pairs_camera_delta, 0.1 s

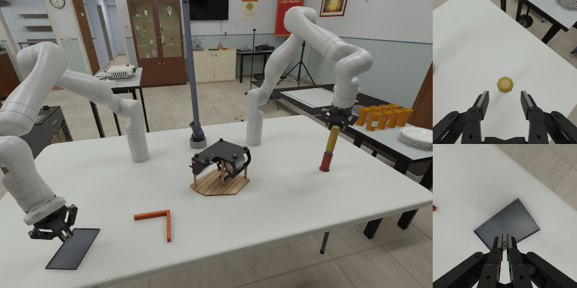R -464 276 674, 11 84 54, -63 48 -61, 6. L 520 -84 952, 26 55 80, 86 24 -45, 55. Camera 1410, -1 -87 -49

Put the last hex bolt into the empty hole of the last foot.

R: position x=+33 y=-27 z=+9 rotation rx=+3.2 ry=-2.7 rz=-8.6 grip=-6 | L: position x=+0 y=+0 z=+0
